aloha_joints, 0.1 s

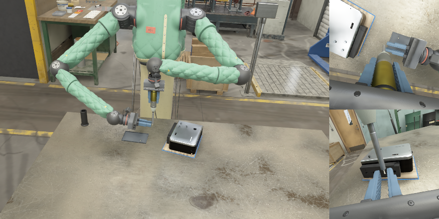R joints 46 45 -82 101 -21 31 -111, 645 1 108, 0 99 -12, 100 0 0, 14. L joints 67 32 -75 116 72 -100 79, 646 21 266, 0 0 -100, -1 -100 0, 33. Torso joints 798. Base. Camera 2036 102 1041, -86 -1 -51, -4 100 5
[1.163, 0.564, -1.317, 2.024, 1.259, -1.741, 1.383, 0.30, 0.799, 0.778, -1.434, 1.758, -0.375, 0.544, -1.943, 0.13, 0.798, 0.000, 0.000, 0.000]

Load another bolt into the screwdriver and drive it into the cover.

[1.164, 0.600, -1.305, 2.023, 1.268, -1.736, 1.347, 0.00, 0.835, 0.814, -1.470, 1.774, -0.435, 0.536, -1.940, 0.13, 0.798, 0.000, 0.000, 0.000]
